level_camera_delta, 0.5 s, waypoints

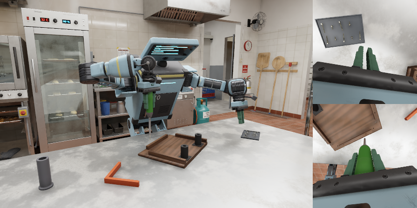R -37 191 955, 0 100 1, -70 0 -72, 34. L 496 323 1113, 10 98 -19, -76 -5 -65, 10. Base. Camera 421, 0 19 98, 100 1 0

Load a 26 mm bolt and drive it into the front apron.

R500498500500500500490 L583528518516454514501 B500500500
